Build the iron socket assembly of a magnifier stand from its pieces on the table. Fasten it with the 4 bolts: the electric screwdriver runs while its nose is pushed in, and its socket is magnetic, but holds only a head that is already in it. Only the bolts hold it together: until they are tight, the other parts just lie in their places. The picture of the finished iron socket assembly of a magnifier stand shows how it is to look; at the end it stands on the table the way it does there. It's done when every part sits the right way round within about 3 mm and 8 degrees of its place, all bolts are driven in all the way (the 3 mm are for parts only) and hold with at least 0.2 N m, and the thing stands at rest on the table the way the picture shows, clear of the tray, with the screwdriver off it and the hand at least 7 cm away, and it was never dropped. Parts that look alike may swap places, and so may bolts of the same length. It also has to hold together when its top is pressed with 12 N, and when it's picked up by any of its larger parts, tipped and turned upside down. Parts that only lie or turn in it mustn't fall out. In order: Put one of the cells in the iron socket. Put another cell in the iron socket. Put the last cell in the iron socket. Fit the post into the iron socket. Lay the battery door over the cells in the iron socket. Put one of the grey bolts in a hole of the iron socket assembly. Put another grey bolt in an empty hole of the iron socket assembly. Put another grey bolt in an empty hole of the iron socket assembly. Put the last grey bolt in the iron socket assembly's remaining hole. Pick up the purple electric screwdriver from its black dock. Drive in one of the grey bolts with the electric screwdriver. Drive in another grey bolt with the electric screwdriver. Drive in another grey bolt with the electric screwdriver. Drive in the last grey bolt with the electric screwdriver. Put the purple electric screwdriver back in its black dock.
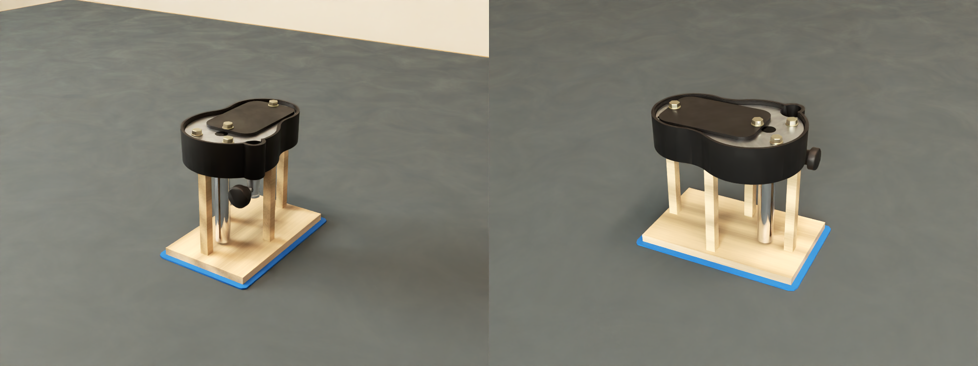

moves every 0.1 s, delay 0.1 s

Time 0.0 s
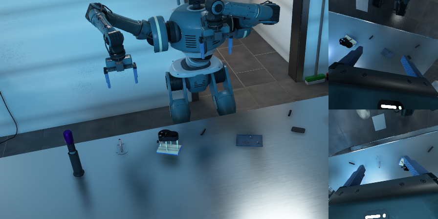C533 R431710646500600500598500517110e404651717 L536688652499600501598500519110e599661684

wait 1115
B501497500
B502491500
B503485500
B504480500
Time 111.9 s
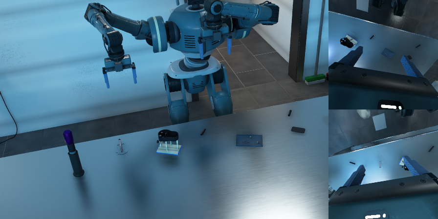C533 R429710645500600500598500517110e403651716 L535688651499600501598501519110e598661684

B505476500
B506472500
B507469500
B508466500
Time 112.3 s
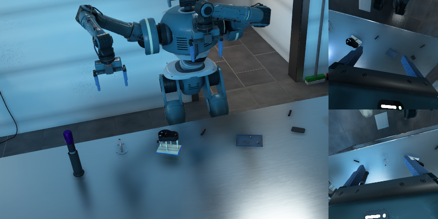C533 R418710641500600500598500517110e393651712 L524688647499600501598500519110e588661680

B508464501
B507464501
B507465500
B507466500
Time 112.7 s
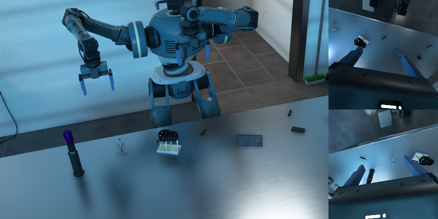C533 R404710635500600500598500518110e379651706 L509688641499600501598500519110e574661674

B507469500
B507471500
B506475500
B504480500
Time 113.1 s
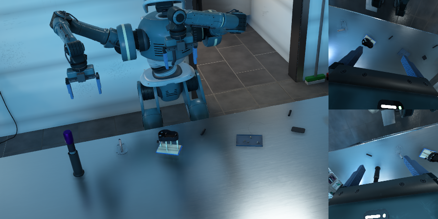C533 R391710629500600500598500517110e365651700 L497688635500600501598500519110e561661669

B503485500
B502490500
hold
hold
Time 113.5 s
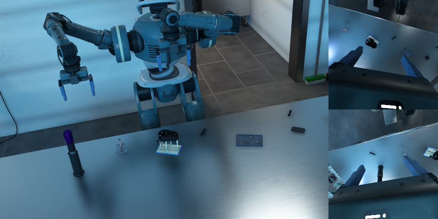C533 R385711627501600500598499518110e359651698 L491688633500600501598500519110e554661666

hold
hold
hold
hold
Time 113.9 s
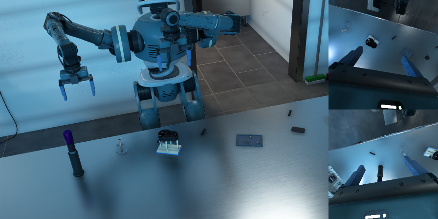C533 R386710627500600500598500518110e359651698 L491688633500600501598500519110e554661666

hold
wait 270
R499500499499500500500
R498500496497500501500
R496499493495499502500
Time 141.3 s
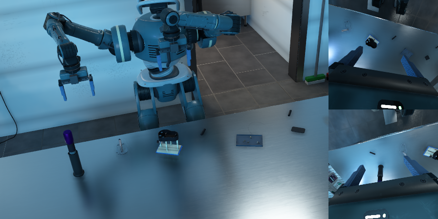C533 R385710627500600499598500518110e359651698 L491688633499600501598500519110e554661666

R494499490492499502500e500499505
R492498487490499502500
R491496483487498503500e499499509
R490494480485497504500
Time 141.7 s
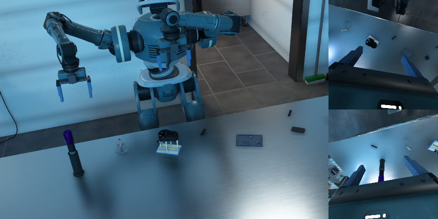C533 R383710622497599486598505519110e358651700 L491688633499600501598500519110e554661666

R489491479483496505500e498500512
R488488477481495505500e497500514
R489485476479494506500e497501515
R491481475477492507500e497502516
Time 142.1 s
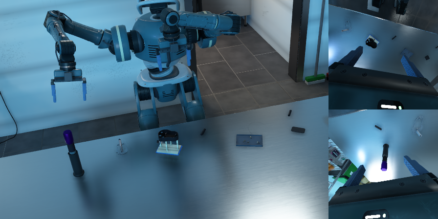C533 R378705613492591460596518522110e357651705 L491688633499600501598500519110e554661666

R492476476476490507500e497503518
R495471477475489507500
R499468480474488508500e496507519
R504465483473486508500e496507520
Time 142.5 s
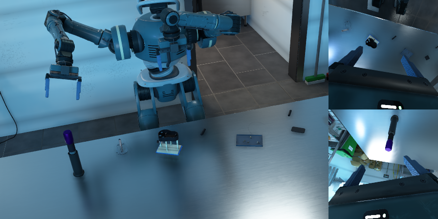C533 R376694603492570429589537526110e356653712 L491688633499600501598500519110e554661666

R509461487472484508500e495509520
R514458491471483506500e494513518
R518457495471482504500e494516516
R523456501471481502500e493518513
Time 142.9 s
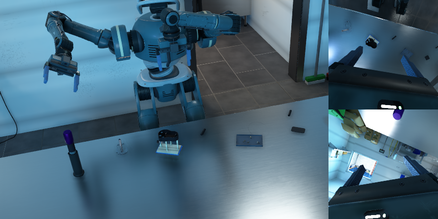C533 R380676599507533406578557526110e354657720 L491688633499600501598500519110e554661666

R527457506473480500500
R529462512477477498500
R529470515481476497500e494520501
R530479519485475498500e493524497
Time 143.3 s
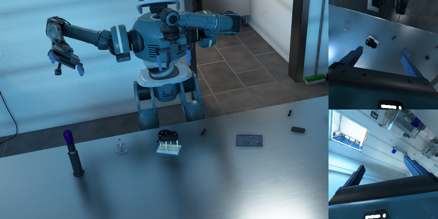C533 R391659603538497407570566526110e350665724 L491688633499600501598500519110e554661666

R530490521491474499500e492524493
R528500522496474501500e493521491
R527510522501474504500e494520489
R524521522505476507500e496519487
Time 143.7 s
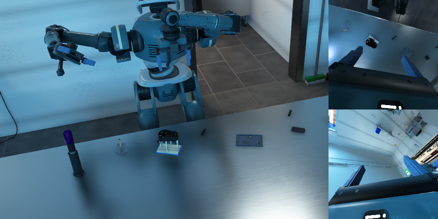C533 R404657612570487430557570544110e347675722 L491688633499600501598500519110e554661666

R519531521510478510500e496518487
R514539519514480514500e497516485
R508544516516484517500e498514484
R501548513519488519500e499513484
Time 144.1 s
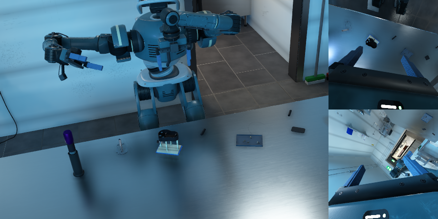C533 R411671620589511455527567569110e346683716 L491688633499600501598500519110e554661666

R493549511521492520500e499511484
R487550508521496522500
R481547505521499523500e500507483
R475544504522503524500
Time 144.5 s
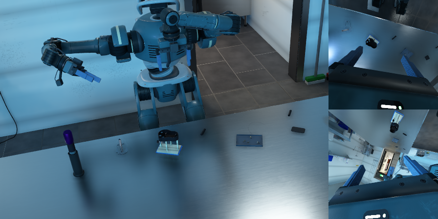C533 R408692623583549473501547588110e346687710 L491688633499600501598500519110e554661666

R471538502520507524500
R468532502518510523500
R466526501517512522500
R465521500516513522500
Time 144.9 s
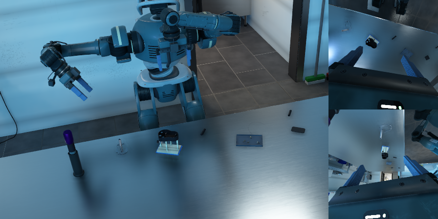C533 R395708624557580484501519598110e346689703 L491688633499600501598500519110e554661666

R466516500513514521500
R467511501511515520500
R470507502510515518500
R473504502508514516500e502499491
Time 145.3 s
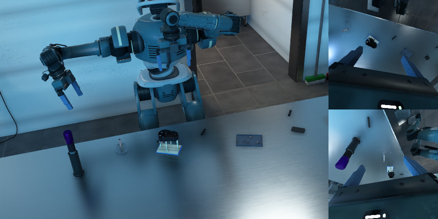C533 R381714624528596492520502598110e347690698 L491688633499600501598500519110e554661666

R476501501506512514500
R480499502505511512500
R484499502504509510500e501498495
R487498501503507508500
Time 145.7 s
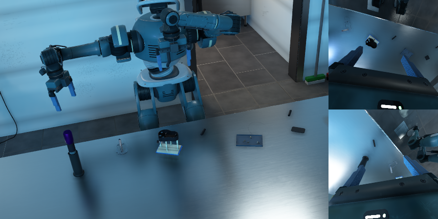C533 R371715624507600498537499593110e348690694 L491688633500600501598500519110e554661666

R491499501502505506500
R495499501501504503500
hold
hold
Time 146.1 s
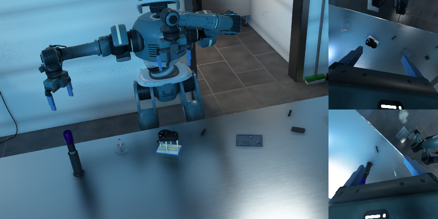C533 R368714625500600500544500590110e348690693 L491688633500600501598500519110e554660666

hold
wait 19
R500496500
R499492500500500501492
R498496498
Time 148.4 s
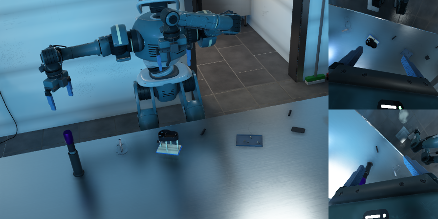C533 R368713625500600500544500590110e348690693 L491688633499600501598500519110e554660666

R496506496500500500477
R493524494
R490540492500500500476
R490548492
